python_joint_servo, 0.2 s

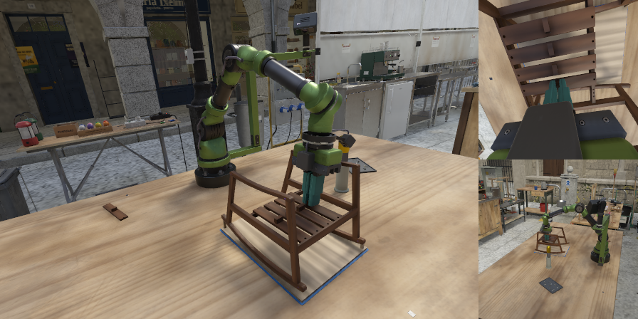R joints -11 38 -5 78 -28 77 71, 500 40 122, 1 -15 -99, -99 -12 1, 7. Camera 871 -317 416, -84 41 -35, 47 88 -9
arm.servo_j([-0.196, 0.656, -0.083, 1.357, -0.486, 1.351, 1.246])
arm.gripper.move(0.007)

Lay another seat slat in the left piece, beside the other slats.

arm.servo_j([-0.199, 0.657, -0.083, 1.365, -0.481, 1.329, 1.260])
arm.gripper.move(0.022)
